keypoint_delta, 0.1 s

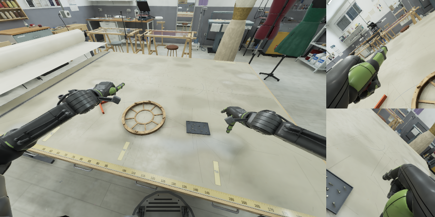R 335 462 367, 1 98 21, 5 -21 98, 72, tips 15 -13 123, 15 105 124, 6 44 74, -10 40 66, -21 39 59. L -253 361 452, 0 88 48, 0 48 -88, 0, tips 65 -96 79, 22 -39 73, 5 -37 72, -11 -37 73, -29 -49 77. Base. Head 0 45. Camera 1365, 0 71 70, 100 0 0

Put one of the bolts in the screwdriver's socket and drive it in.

R498498497500502497500499506t500500500i500501500m500500500r500500500l500500499 L498498497499500501499500501t500500500i500498496m500497495r500499495l500500498 B507494500
